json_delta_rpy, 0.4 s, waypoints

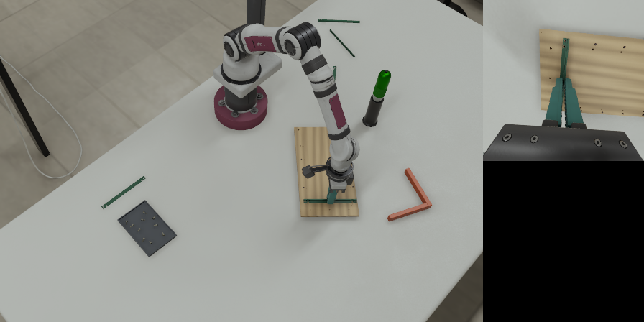R 423 -65 32, 0 0 -100, -71 70 0, 4. Camera 769 -769 1345, -39 39 -83, 71 71 0

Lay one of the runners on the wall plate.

{"arm": {"position": {"x": -0.5, "y": 0.6, "z": -5.1}}}
